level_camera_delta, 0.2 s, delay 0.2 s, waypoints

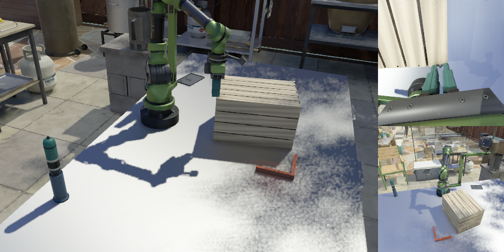R 116 536 1143, 1 100 0, -2 0 -100, 13. Camera 745, 2 51 86, 100 -3 0

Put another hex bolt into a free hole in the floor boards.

R500497500500499501500
